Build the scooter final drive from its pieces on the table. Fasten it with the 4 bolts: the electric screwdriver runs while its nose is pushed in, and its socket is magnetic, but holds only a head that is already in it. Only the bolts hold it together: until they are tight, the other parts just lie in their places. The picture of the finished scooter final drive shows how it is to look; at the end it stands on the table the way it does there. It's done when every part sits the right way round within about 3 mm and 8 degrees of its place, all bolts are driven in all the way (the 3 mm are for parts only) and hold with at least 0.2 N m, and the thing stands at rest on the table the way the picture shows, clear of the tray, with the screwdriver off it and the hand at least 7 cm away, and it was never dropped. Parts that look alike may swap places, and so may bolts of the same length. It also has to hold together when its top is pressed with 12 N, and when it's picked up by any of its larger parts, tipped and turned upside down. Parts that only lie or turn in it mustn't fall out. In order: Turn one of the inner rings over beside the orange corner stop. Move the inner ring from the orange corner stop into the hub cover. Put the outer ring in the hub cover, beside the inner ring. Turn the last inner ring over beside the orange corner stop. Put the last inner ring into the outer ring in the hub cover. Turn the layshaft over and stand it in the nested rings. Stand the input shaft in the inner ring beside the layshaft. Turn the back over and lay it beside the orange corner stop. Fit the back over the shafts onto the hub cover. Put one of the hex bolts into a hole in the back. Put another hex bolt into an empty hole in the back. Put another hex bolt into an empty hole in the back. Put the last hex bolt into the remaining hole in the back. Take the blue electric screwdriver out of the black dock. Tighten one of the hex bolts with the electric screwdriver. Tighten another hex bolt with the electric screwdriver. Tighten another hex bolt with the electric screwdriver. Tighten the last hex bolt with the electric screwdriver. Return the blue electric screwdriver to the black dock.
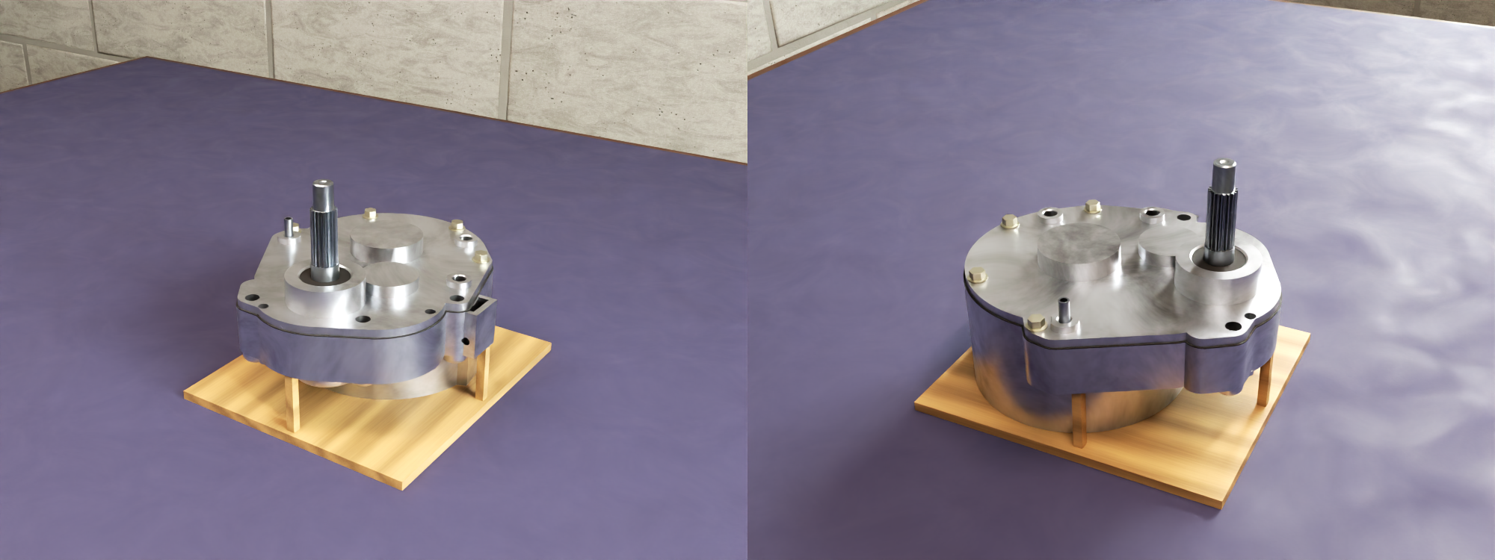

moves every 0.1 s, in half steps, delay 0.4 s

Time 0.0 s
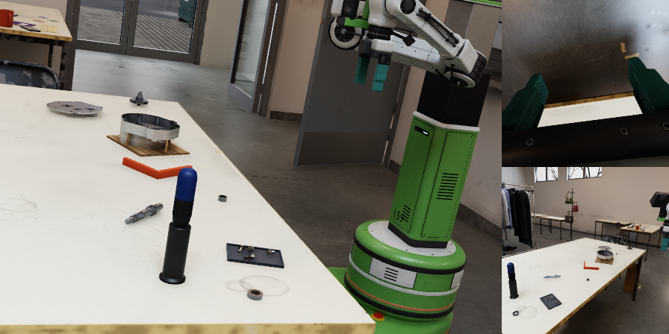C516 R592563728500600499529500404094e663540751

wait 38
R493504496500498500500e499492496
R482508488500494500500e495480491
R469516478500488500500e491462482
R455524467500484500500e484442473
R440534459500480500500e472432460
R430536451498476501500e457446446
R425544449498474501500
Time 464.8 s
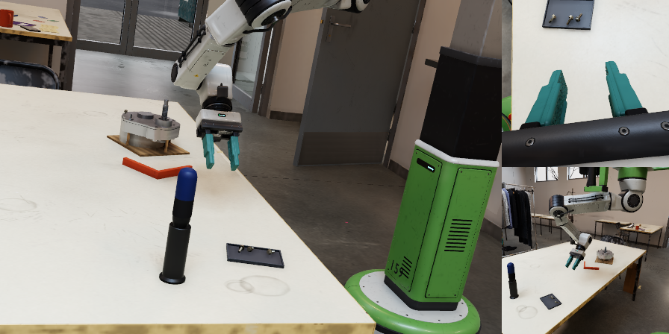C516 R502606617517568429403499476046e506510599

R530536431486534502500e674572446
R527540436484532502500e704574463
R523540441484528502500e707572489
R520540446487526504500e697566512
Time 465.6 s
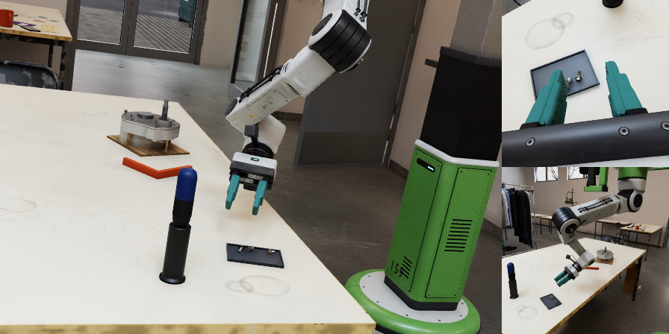C516 R513618590483552416402500520046e550527588

hold
hold
hold
hold
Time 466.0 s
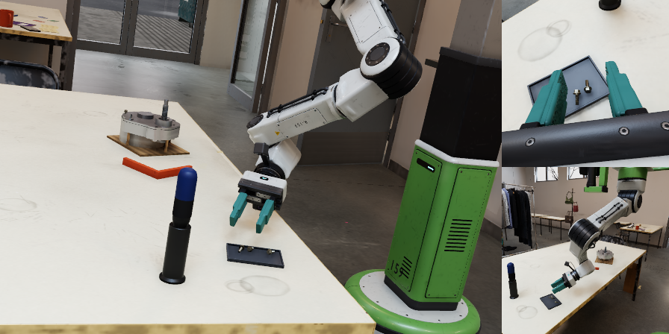C516 R515623584472547416405500531046e574534593

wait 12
R500500500500500500469
R500506500500498500500e508510506
R499512498e516520512
R500520494500496500500e519526515
R500524492
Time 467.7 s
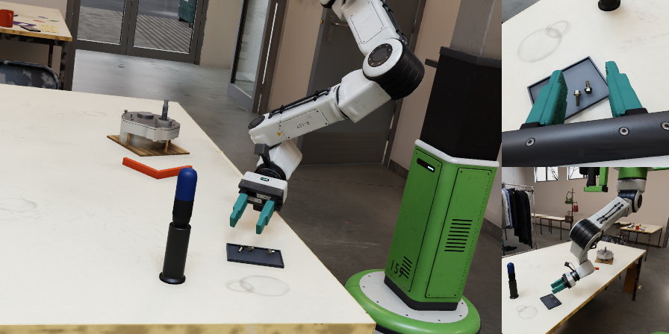C516 R515624584472547416405500532046e574534593

R498526492500496500500e506524513
R499524496
R499516498
R500510500
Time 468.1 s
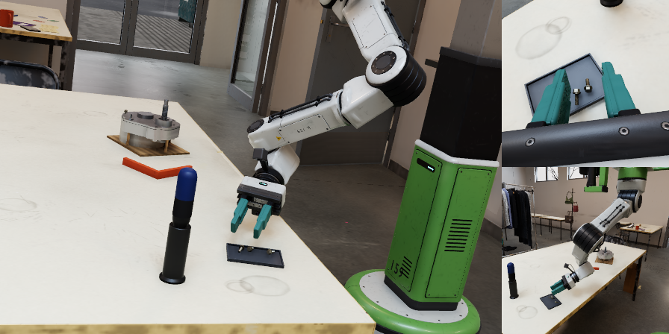C516 R515627583474547416405500530034e577538595

hold
hold
hold
hold
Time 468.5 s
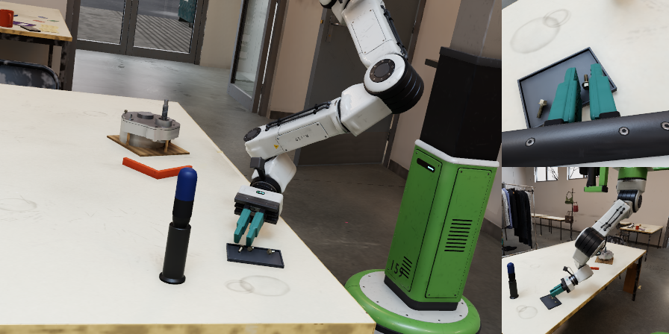C516 R515631582475547415404500528015e577542597

hold
hold
R500506500
R500508500
R501500502500500500500
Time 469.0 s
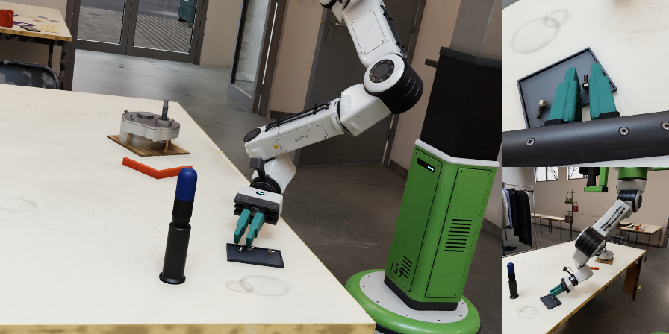C516 R515631582475546415404500529015e577542597

hold
R501500502502500501500
hold
hold
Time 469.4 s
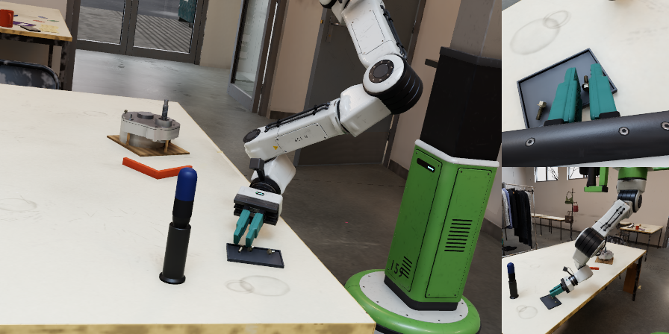C516 R515631582475546415404500528015e577542597

hold
hold
hold
hold
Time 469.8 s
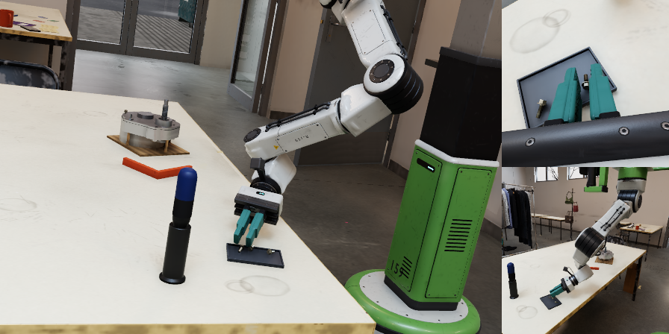C516 R515631582475546415404500528015e577542597

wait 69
R500500500500500500535
hold
hold
hold
hold
hold
hold
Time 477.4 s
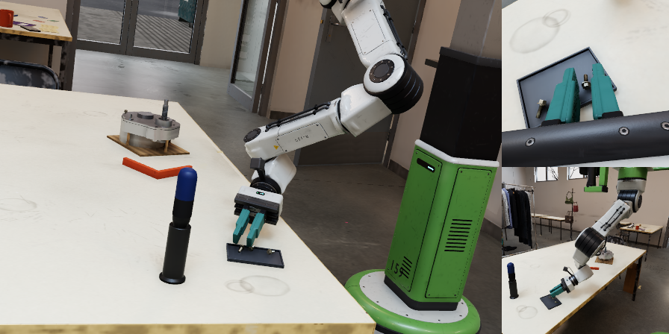C516 R515631582475546415404500529023e577542597

hold
hold
R500496500
hold
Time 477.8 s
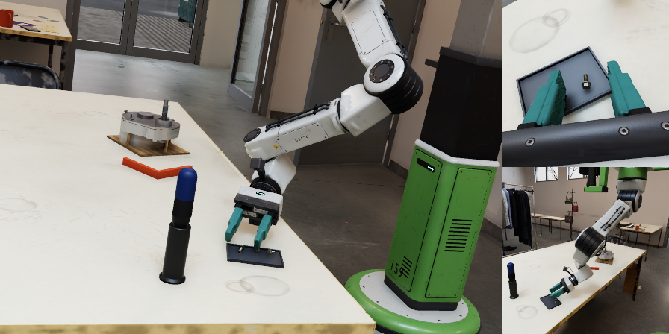C516 R515631582475546415404500529050e577542597

R502494499
R502492501
hold
R500496500
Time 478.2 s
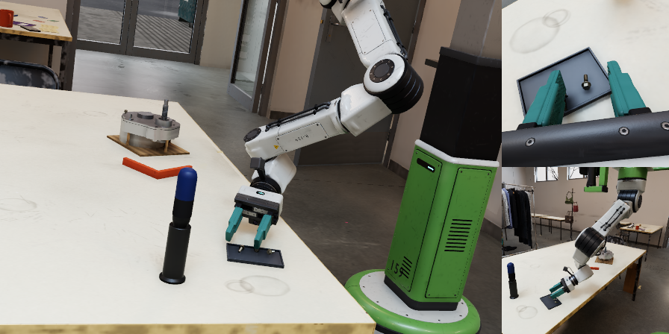C516 R515631582475546415404500529050e577542597

hold
hold
hold
hold
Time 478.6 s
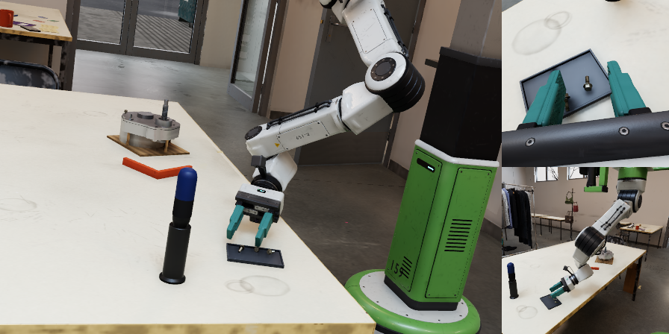C516 R515630582475546415404500528050e578541597

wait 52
R501498502502498499467
hold
R500498500500500500500
R500498500
hold
hold
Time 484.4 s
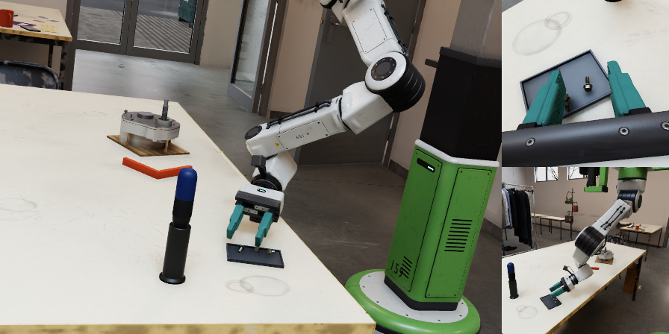C516 R515629582475547415404500528050e578541596

hold
hold
hold
R502498499
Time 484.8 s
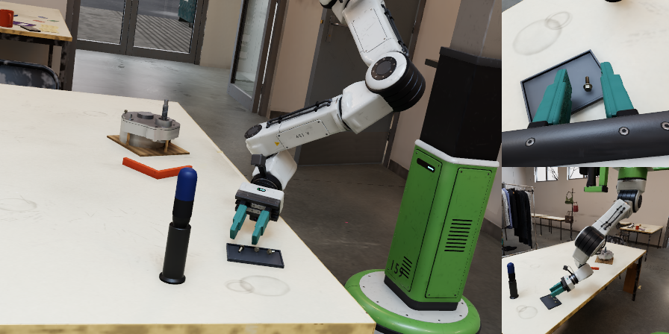C516 R515629582475547415404500528027e578540596

hold
hold
R500498500
hold
hold
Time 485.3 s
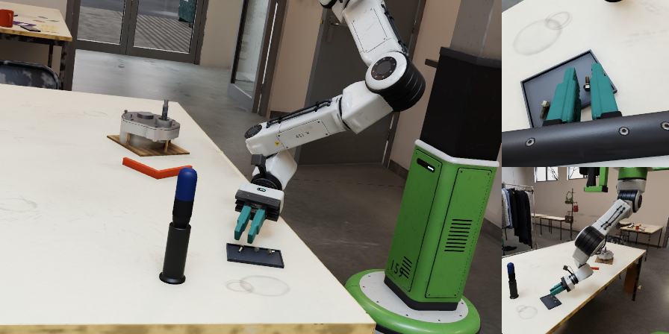C516 R516629582475547415404500528017e578540596

R501502502
R501504502
R500508500
R499508498
R500508500
R500506500
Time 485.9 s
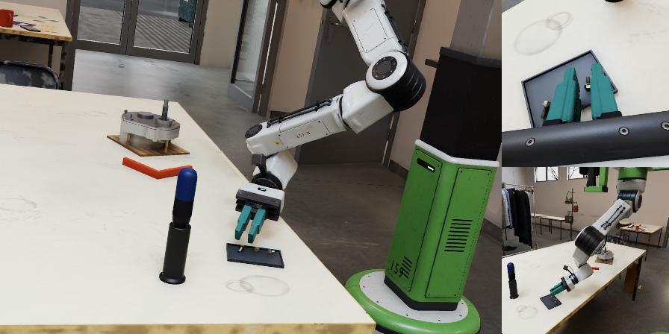C516 R516629582475547415404500528017e578540596

R500504500
hold
hold
hold
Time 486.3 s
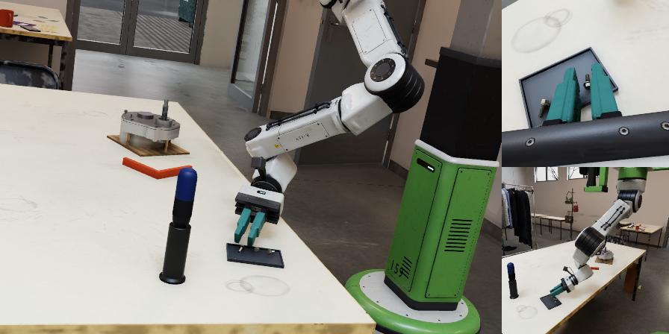C516 R516631582475547415404500528017e577541597

hold
R500500500
R500502500
R500504500
R500506500
R501506502
R501506502
R500506500
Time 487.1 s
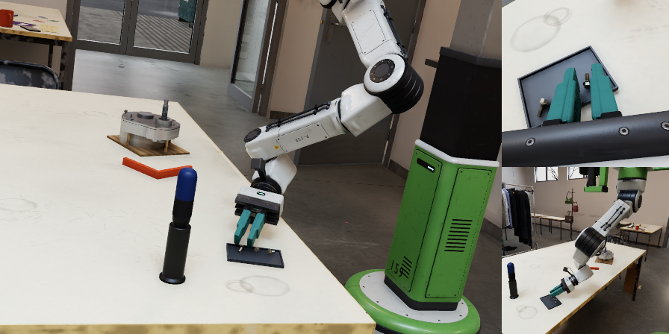C516 R516632582475547415404500528017e577542597

R500506500
hold
R500500500
hold
